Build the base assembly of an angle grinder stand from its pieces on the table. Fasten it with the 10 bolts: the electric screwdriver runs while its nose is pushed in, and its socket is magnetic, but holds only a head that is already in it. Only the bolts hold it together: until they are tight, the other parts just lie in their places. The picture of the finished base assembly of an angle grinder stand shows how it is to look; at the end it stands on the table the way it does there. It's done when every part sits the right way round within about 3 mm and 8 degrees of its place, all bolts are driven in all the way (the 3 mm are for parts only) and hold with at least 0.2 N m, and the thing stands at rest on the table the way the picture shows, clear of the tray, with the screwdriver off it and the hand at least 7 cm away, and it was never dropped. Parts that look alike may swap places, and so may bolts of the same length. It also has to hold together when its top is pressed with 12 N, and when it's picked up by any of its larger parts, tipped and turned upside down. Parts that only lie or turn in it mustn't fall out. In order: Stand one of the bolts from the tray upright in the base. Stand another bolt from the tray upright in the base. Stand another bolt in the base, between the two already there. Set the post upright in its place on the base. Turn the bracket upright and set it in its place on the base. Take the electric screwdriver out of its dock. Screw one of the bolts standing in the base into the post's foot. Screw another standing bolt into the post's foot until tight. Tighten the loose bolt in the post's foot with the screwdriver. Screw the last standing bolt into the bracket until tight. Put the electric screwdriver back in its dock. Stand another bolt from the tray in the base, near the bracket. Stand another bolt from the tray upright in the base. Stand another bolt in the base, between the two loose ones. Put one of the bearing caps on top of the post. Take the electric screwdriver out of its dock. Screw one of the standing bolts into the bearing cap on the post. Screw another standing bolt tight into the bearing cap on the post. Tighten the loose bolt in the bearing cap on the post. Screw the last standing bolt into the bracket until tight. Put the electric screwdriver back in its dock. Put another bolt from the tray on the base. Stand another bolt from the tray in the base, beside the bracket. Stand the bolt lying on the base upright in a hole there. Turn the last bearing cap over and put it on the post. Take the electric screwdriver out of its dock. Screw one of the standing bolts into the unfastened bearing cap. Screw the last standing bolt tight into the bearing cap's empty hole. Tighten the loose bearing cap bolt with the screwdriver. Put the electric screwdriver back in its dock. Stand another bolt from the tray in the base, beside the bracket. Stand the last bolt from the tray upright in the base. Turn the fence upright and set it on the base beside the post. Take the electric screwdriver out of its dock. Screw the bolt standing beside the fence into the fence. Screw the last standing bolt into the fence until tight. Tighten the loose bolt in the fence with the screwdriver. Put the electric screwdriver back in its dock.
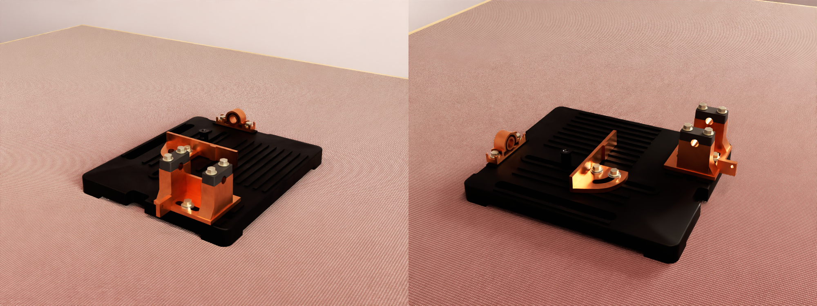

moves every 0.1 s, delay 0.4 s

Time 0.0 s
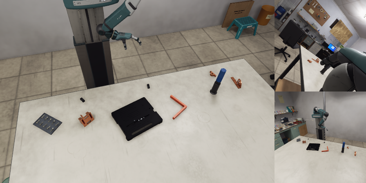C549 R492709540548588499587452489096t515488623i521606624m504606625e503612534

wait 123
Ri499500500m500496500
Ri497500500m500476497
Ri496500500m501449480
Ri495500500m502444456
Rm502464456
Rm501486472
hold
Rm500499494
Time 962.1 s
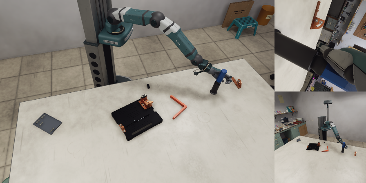C549 R637729461529539413595501532000t564596579i523581605m505584611e531658536

hold
hold
R501500502t500499500
R503500510500499500500
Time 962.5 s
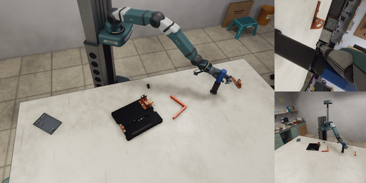C549 R637730461529539413595501532000t565596580i523581605m505584611e531658536

R505500521500497500500
R507500534500496500500t500500499
R508499541500495500500t500501500
R509500544500494500500
R508500542500494500500
R507501535500495501500
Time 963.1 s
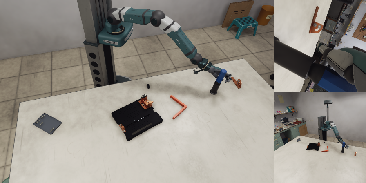C549 R639730469533539414593501536000t564595580i523581605m505584611e532655539

R506499525500496501500
R503500513
hold
hold
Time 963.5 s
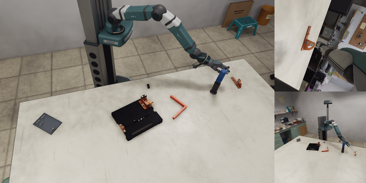C549 R643730487540539417590501544000t564596580i523581605m505584611e534650545

hold
R500500500
hold
hold
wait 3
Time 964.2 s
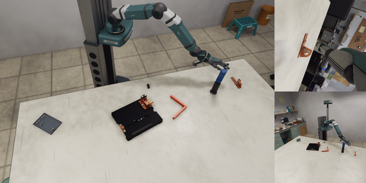C549 R643730489541539418589501545000t564596580i523581605m505584611e534649547

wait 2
Rt505494503i500501504m500497499
Rt512471519i497508514m500488496
Rt501439537i494518519m500469482
Rt469415541i494518514m501465470
Rt446419527i495514505m502473470
Ri497507500
Rt474472498
Rt490488497m500499496
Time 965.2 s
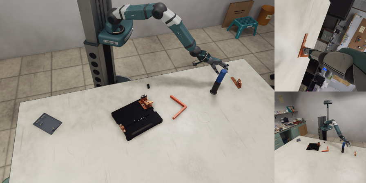C549 R643730489541539418589501545019t568543614i518599624m505556595e534649547

Rt492495498
hold
hold
hold
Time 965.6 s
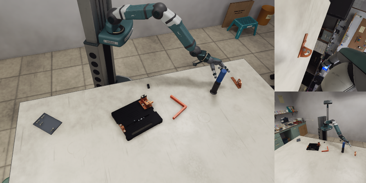C549 R643730489541539418589501545071t521489623i515605624m506544575e534649547

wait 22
R501500502 B500500506
R505500511500498500500 B500500518
R511500526500496500500 B500500535
R516500540500494500500 B500500550
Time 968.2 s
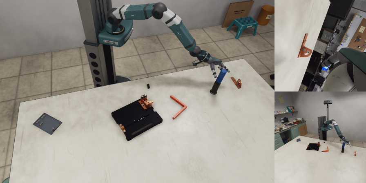C549 R643730489541539418589501545071t515488623i515604624m506544574e534649547

R516499547500493499500 B500500561
R512499544500494500500 B500500569
R507500537500495500500 B500500575
R504500529500496500500 B500500577
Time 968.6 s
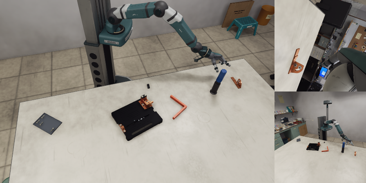C549 R654730516551540424583501556071t515488623i515604624m506544574e538649558

R501500518 B500500574
R500499504 B500500568
R500500490500501500500 B500500559
R502500478500503500500 B500500548
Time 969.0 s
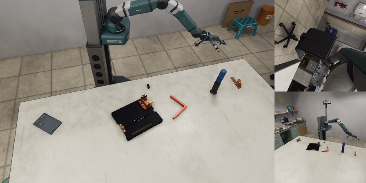C549 R665730577571539441563501577071t515488623i515604624m506544574e542649584

R504500467500505500500 B500500533
R505500457500506500500 B500500516
R506500450500507500500 B498500504
R505500454500507500500 B493500499
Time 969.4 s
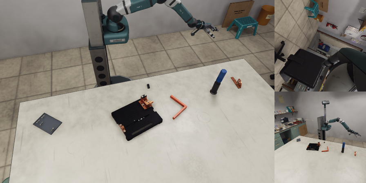C549 R663730613580539454550501587071t515488623i515604624m506544574e541649599

R502500467500505500500 B486500499
R500499482 B479500499
R500499491 B472500500
R500499496 B466500500
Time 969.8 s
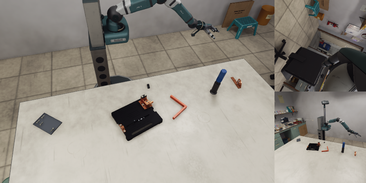C549 R664730600576540449555501583071t515488623i515604624m506544574e540650595

B459500500
B454500499
R499499499 B448500499
B443500499
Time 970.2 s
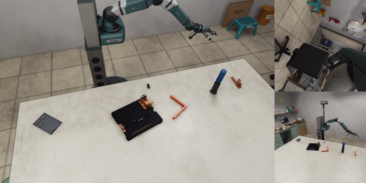C549 R653730592575539447557501582071t515488623i515604624m506544574e530650591

B438500499
B435500499
R500500500 B432500499
B428500499
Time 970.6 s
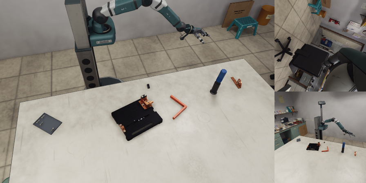C549 R633730588575539447558501582071t515488623i515604624m506544574e510649586

B426500499
B424500499
B423500499
B422500499
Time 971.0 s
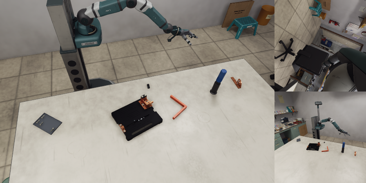C549 R606730582575539446558501582071t515488623i515604624m506544574e482650581

B423500499
B424500499
B425500499
B427500499
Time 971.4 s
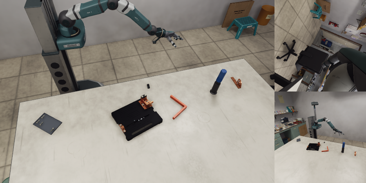C549 R571730575575539446558501581071t515488623i515604624m506544574e451650575

R500499501 B430500500
B434500500
B437500499
R500500498 B442500499
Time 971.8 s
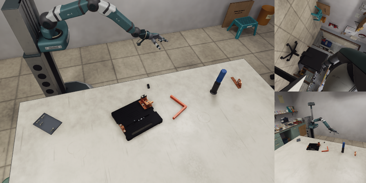C549 R544729569574539446558501581071t515488623i515604624m506544574e421650569

B447500499
B452500500
R500501501 B457500499
B463500500
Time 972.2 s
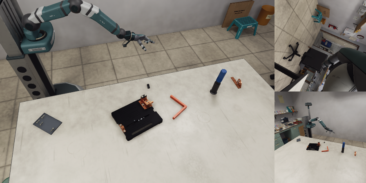C549 R518729564574539446558501581071t515488623i515604624m506544574e395650564

R500500501 B470500500
B477500500
B484500500
B490500500
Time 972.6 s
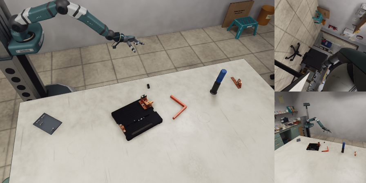C549 R500729560574539446558501581071t515488623i515604624m506544574e377649560

R501501498 B496500497
R501501490500502500500 B500500484
R502501473500504500500 B501500466
R501500456500506500500 B500500450
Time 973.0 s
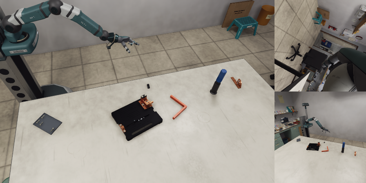C549 R493729559574539446558501581071t515488623i515604624m506544574e370649559

R497499451500507500500 B500500444
R496499465500505500500 B500500449
R499500492500501500500 B500500463
R504500521500497500500 B500500482
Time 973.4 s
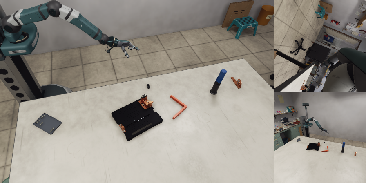C549 R493730531567539437569501573071t515488623i515604624m506544574e370650547

R507500542500494500500
R508500546500494500500
R506500534500495500500
R503500519
